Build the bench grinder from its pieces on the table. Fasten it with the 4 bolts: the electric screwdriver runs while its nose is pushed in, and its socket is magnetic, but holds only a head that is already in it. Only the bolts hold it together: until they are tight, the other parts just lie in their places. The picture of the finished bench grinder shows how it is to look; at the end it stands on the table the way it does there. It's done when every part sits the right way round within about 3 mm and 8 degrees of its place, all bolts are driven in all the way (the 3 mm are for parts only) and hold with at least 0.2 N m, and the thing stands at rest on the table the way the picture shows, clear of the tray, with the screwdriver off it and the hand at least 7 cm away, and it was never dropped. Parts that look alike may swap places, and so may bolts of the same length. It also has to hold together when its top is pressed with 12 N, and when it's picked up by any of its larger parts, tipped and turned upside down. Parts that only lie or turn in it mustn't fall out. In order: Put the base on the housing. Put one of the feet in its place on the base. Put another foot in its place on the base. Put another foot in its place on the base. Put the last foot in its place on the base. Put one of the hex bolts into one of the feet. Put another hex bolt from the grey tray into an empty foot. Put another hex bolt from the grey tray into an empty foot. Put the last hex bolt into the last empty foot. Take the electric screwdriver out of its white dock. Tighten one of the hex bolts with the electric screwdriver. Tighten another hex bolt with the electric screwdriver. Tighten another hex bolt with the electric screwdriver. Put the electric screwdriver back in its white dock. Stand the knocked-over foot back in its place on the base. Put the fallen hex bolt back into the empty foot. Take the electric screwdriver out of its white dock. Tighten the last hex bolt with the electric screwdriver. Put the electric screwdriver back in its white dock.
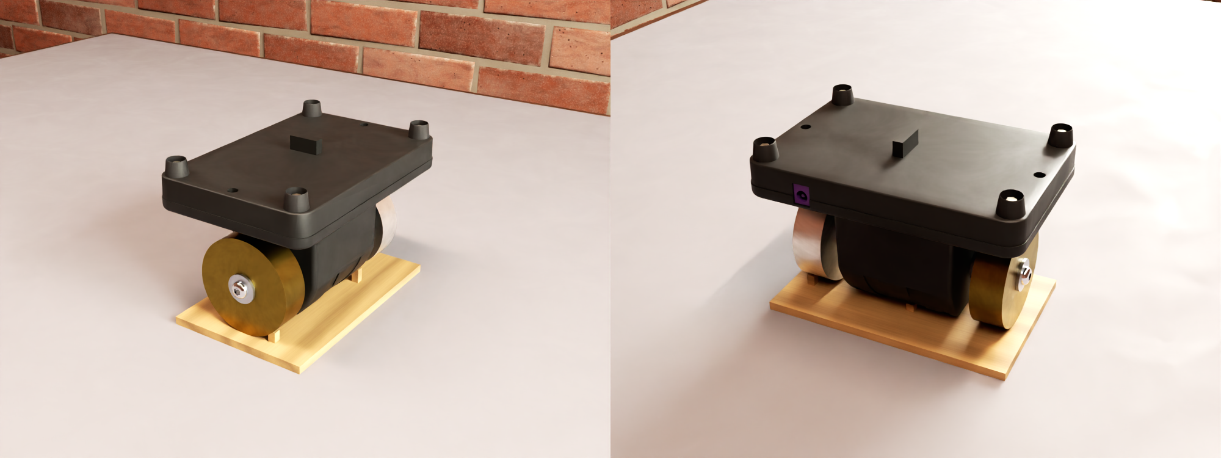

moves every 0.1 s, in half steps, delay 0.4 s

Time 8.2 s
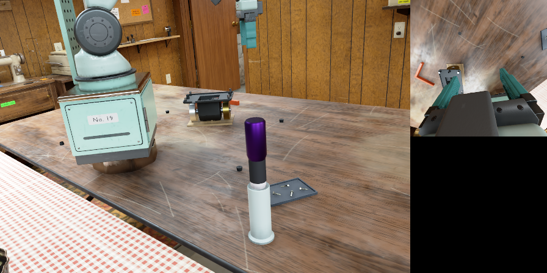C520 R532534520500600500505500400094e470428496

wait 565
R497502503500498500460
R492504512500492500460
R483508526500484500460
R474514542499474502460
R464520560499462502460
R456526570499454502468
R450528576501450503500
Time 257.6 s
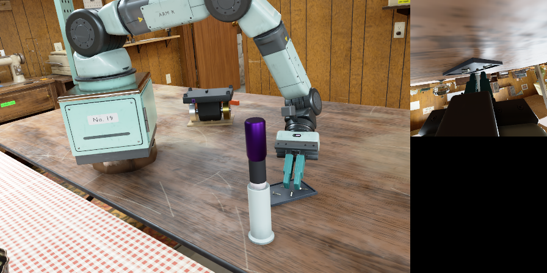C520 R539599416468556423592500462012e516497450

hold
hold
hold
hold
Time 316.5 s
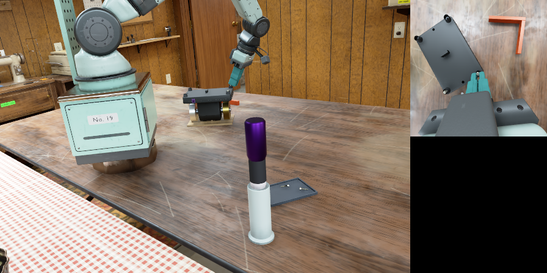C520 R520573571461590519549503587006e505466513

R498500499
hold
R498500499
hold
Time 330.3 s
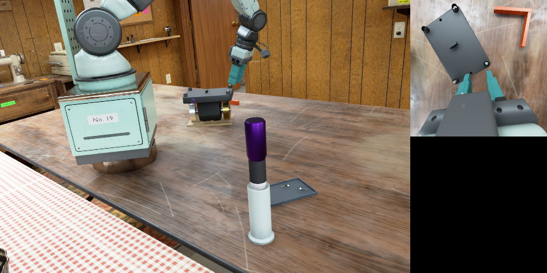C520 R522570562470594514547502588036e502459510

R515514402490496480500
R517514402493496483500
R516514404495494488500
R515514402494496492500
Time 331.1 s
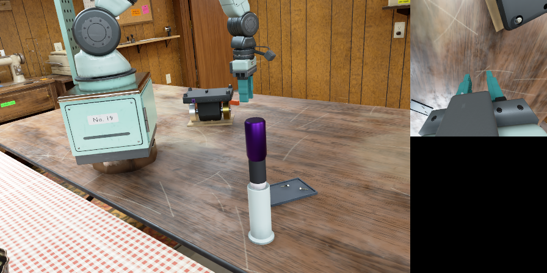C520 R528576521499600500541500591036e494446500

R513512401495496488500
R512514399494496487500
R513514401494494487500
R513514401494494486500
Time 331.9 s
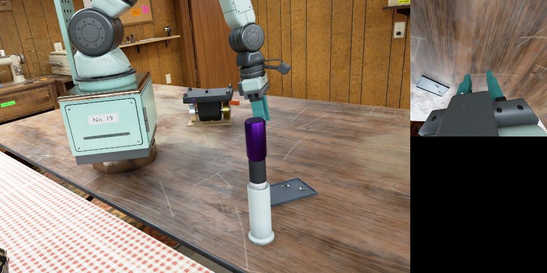C520 R535582475515599494534500594036e498447481

R513514401486496458500
R516514404484496453500e549574484
R517514402483496448500
R514514404483496448500e551610453
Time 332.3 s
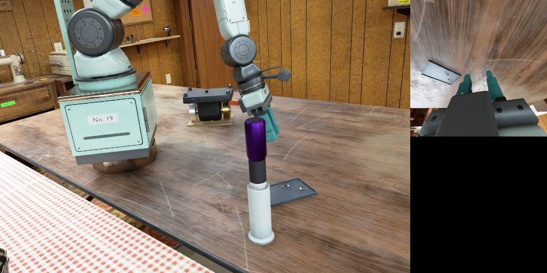C520 R537585456531594490532499595036e501451477

R514518418485496455500e545616460
R515524435488498465500e533608464
R514530458493498477500e523586482
R513530485e515560505
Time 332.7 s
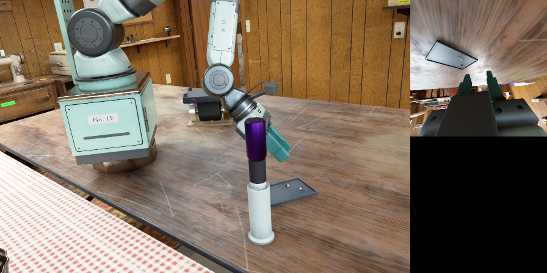C520 R541588432565574482528499596036e511466472

R511520499
hold
hold
hold
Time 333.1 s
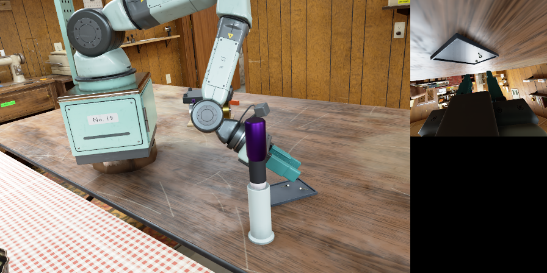C520 R544594420580556479526500597036e519488466

hold
R500500500
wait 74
R500500500500500500475
hold
R502502501
R504506499
R504508499
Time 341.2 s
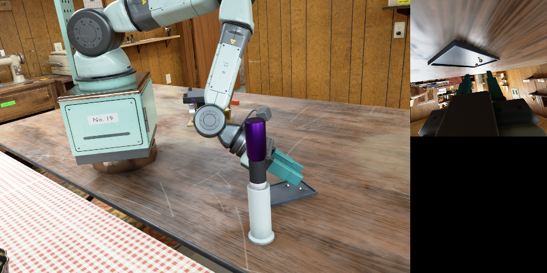C520 R545595420580556479526500597036e520492467

R505510497
R505512497
R505514497
R504514499
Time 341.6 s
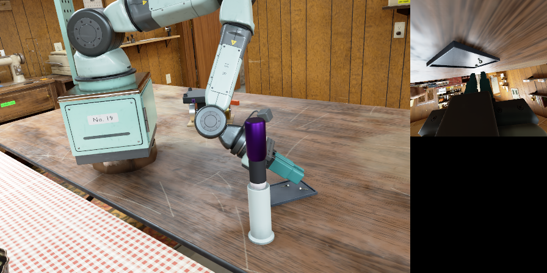C520 R546596420580556479526500597011e520492467

R503512499
R500510500
R500508500
hold
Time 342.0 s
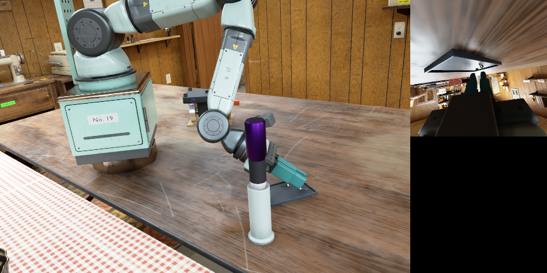C520 R547598420580556479526500597011e520494467

R500502500
hold
hold
hold
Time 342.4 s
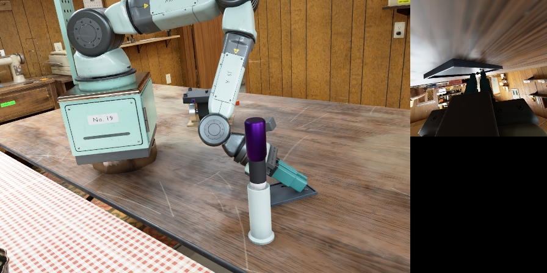C520 R547601420580556479526500597011e521497466

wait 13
R503502499
hold
hold
hold
hold
hold
hold
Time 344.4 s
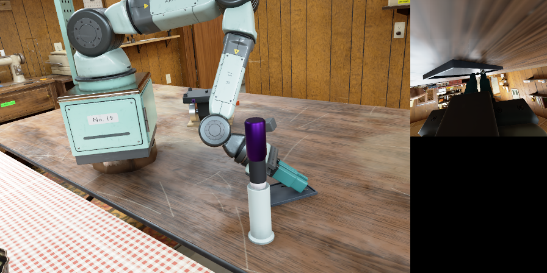C520 R547601419580556479526500597011e521497466

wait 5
R499502502500500500489
hold
hold
R498502499
hold
hold
hold
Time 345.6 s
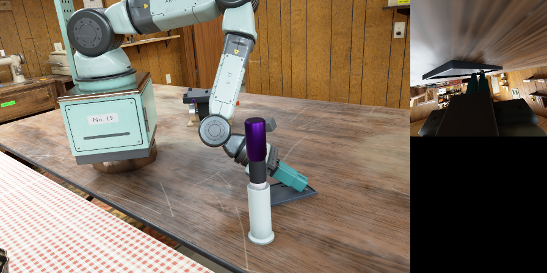C520 R547601420580555479526500597007e521497466

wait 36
Re495492488
Re491484470
Re488480460
R498496499e489478469
R496486501
R491472508503502503500
R486460517504506506500
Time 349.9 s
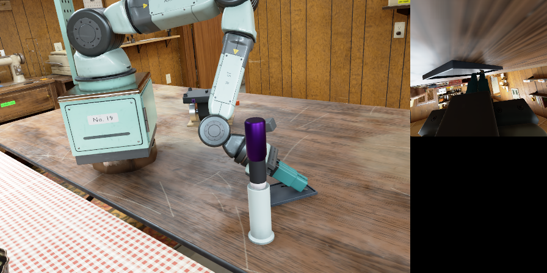C520 R547601420580555478526500597006e520495463

R480462536510516516500
R477472558517524526500
R474478574521530532500e472402567
R470480581524534537500
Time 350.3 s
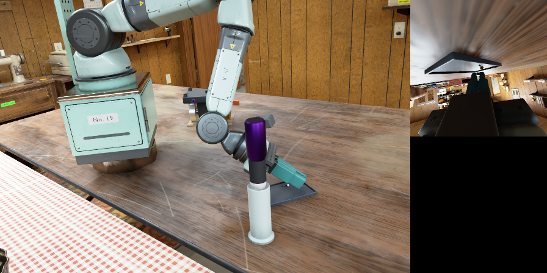C520 R546598420580557479526500596006e518490460

R470484581524534537500
R469482583524534537500
R470482581524534535500
R471484577523534533500
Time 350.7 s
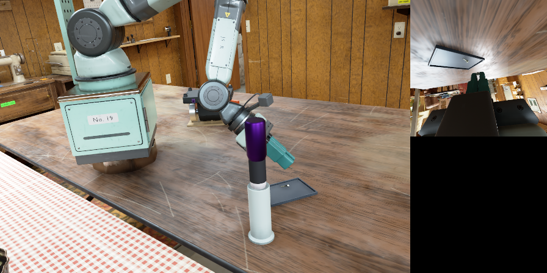C520 R542592429568569474539496592006e514472471

R472484581521536528500
R470484585520536523500
R469486584517538518500
R468486586517538514500
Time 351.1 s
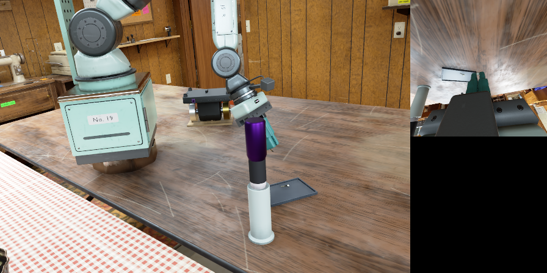C520 R534587449536590475565495576006e505456483

R465486588514540509500
R464486585513540506500
R462486586513538504500
R460484586511538504500e467482544
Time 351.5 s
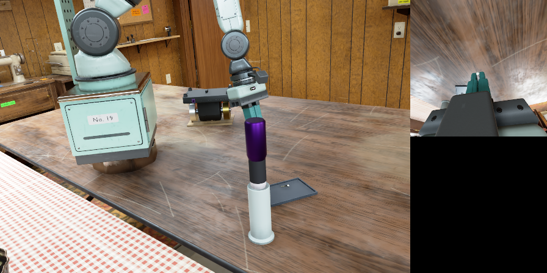C520 R527584467514597482584498555006e499449492

R461482588511540504500
R460484592510540503500
R460484592508540501500
R463482589508538501500e452486552
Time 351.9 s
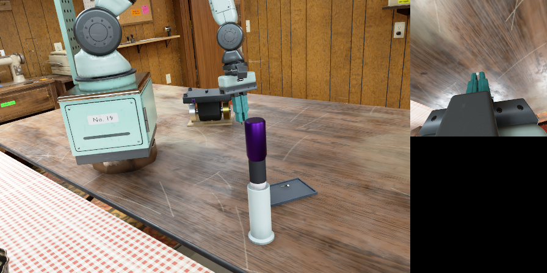C520 R519581486504599489596499528006e493445501

R463482589508538501500
R462486584507538498500
R459486588507540498500
R460484590508538496500
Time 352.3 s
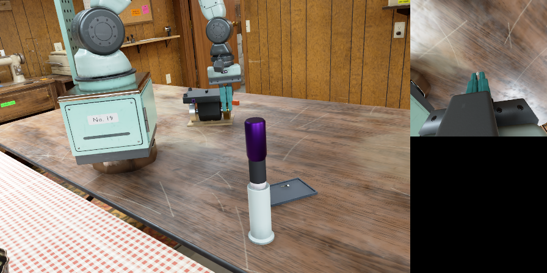C520 R510577505501600495600499497006e484441512

R464484593510538495500
R465484590513538492500
R463482589514540488500e441488519
R459484588516540484500
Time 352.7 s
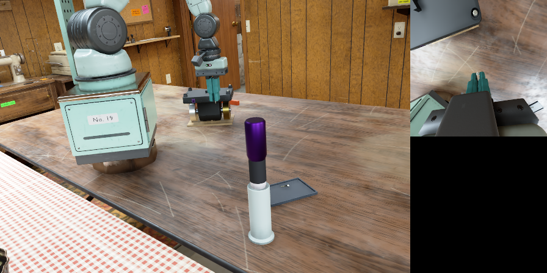C520 R502574522501600500596499471006e472438523

R458486590518538483500
R456484591519538481500
R456484591519538479500e448498519
R457484593519538479500e441506527
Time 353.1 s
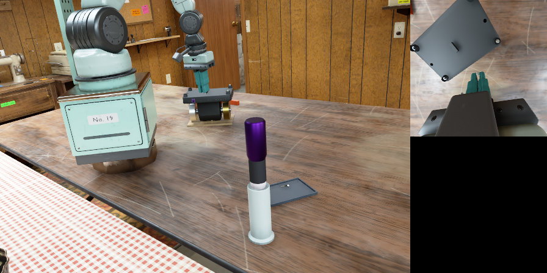C520 R493570545509599508581498441006e458436529

R464490579516534484500
R470500560513526487500
R484512537509514492500
R493520517503506497500
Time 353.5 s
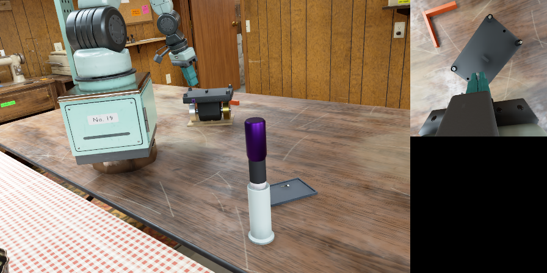C520 R483567564527595516560497420006e447435533

R499516502
R500506500
hold
hold
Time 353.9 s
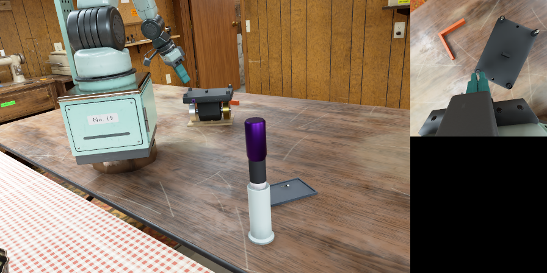C520 R477566577538590518543500410006e438438539

hold
hold
hold
hold
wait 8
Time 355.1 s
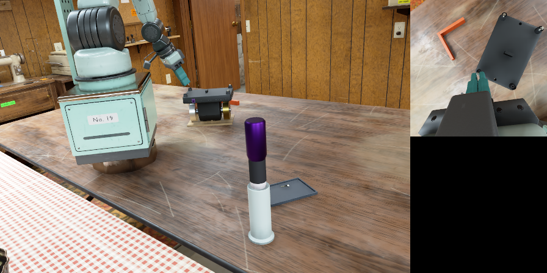C520 R477569578539590518542500409006e439440541

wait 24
R500502500
R503506499
R503508499
R500510500
R500510500
R502508501
R502508501
R500506500
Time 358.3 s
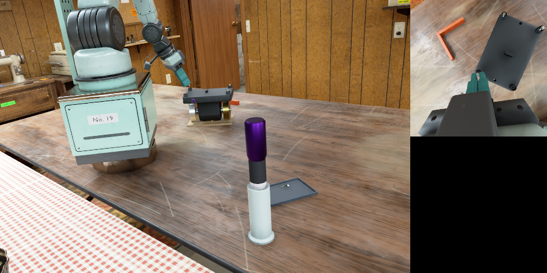C520 R477570577539590518542500409006e440441542

R500504500
R500504500
hold
hold
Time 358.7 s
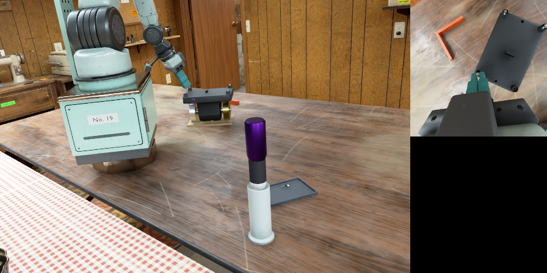C520 R477572577539590518542500409006e441442543

R502500501
hold
hold
hold
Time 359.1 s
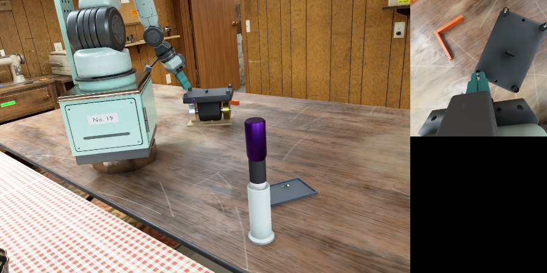C520 R477573577539590518542500409006e442443543

hold
R497498501
hold
hold
R501502498
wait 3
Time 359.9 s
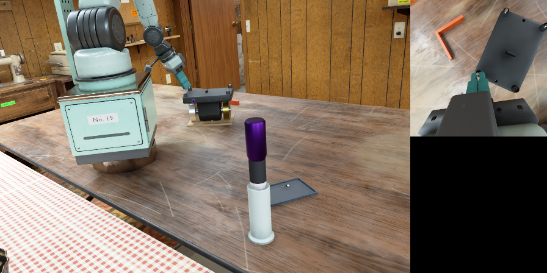C520 R477573578539590518542500409006e441442543

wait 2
R499500502
hold
R501502503
hold
R500500500
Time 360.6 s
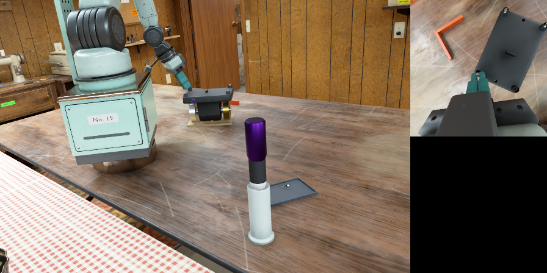C520 R477573577539590518542500409006e442443543

hold
hold
hold
hold
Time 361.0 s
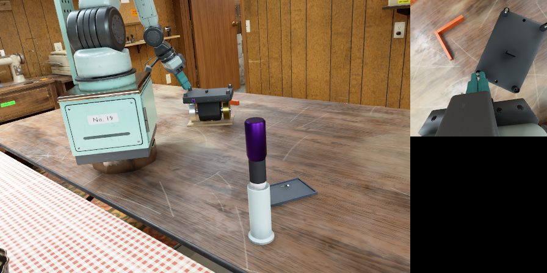C520 R477573578539590518542500409006e442443544

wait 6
R500498500
hold
R501498498
hold
R500500500
hold
R499502502
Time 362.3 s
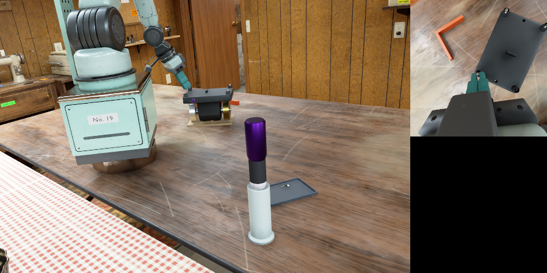C520 R477573578539590518542500409006e442443543

hold
R498500499
hold
R501500498
R503502499
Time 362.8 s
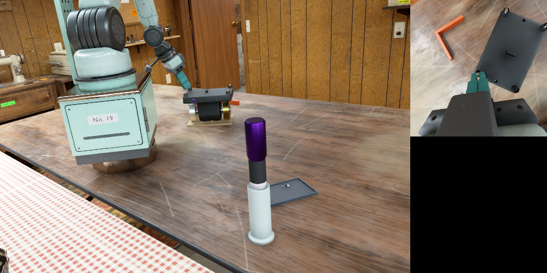C520 R477573578539590518542500409006e442443543

R503502499
hold
R500498500
R499498502
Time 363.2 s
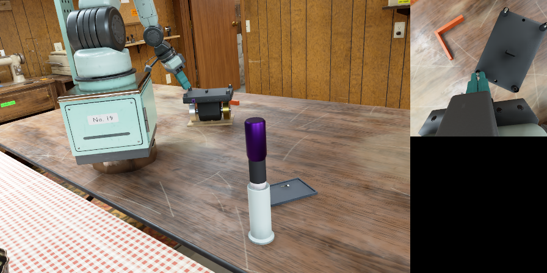C520 R477573577539590518542500409006e442443543

R499500504
hold
R500502500
R499500497
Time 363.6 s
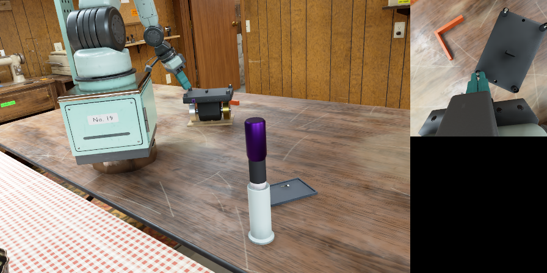C520 R477573577539590518542500409006e442443543

R499500496
R501502498
R502502501
hold
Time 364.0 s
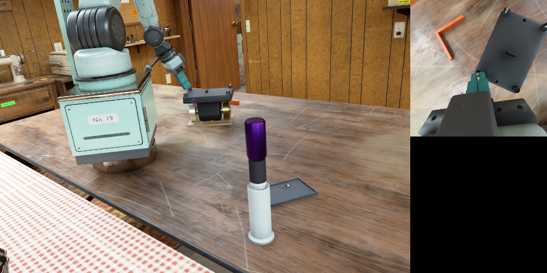C520 R477573578539590518542500409006e442443544

R501502503
R501500503
hold
hold
